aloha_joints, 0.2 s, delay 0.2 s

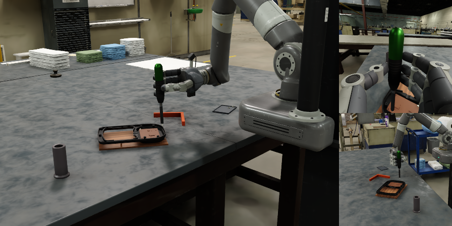R joints 8 45 -11 119 40 122 -117, 520 136 205, 11 99 -3, 99 -11 0, 24, tips 0 -26 175, 30 22 178, 0 22 178, -30 21 178. Torso joints 705. Base. Camera -533 1065 542, 70 -64 -30, -68 -73 -1
[0.145, 0.791, -0.191, 2.069, 0.704, 2.129, -2.040, 0.16, 0.000, -0.026, 0.175, 0.030, 0.022, 0.178, 0.000, 0.022, 0.178, -0.030, 0.021, 0.178, 0.705, 0.000, 0.000, 0.000]

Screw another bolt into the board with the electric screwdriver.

[0.159, 0.852, -0.145, 2.095, 0.757, 2.125, -2.117, 0.06, 0.000, -0.004, 0.167, 0.030, 0.008, 0.173, 0.000, 0.009, 0.173, -0.030, 0.009, 0.174, 0.706, 0.000, 0.000, 0.000]
